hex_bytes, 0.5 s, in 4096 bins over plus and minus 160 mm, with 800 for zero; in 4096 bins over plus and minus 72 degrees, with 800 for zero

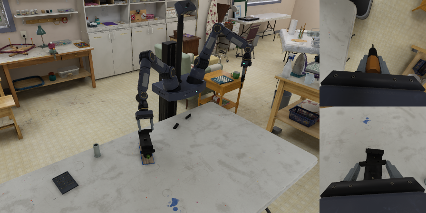R -79 897 1272, 16 71 -68, -94 -11 -33, 74. L 756 778 1972, 0 100 1, 63 0 78, 28. Base. Camera 1081, 1 50 87, 100 -1 0

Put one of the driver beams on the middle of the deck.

5BD800A137D68058FB7468017FC7FE800800800FFF800800800
